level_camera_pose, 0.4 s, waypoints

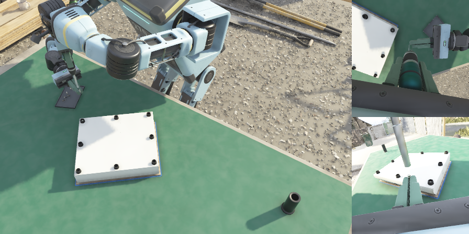R -406 914 930, 64 16 -75, -76 0 -65, 2. L -400 748 920, -1 100 0, -36 -1 93, 31. Base. Camera 1819, 0 76 65, 100 0 0
R399729483564516425424500435002 L400687480499600500464499593031 B500500500

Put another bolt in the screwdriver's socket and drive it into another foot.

R399728483564516425424500435000 L400691481499600500464499593000
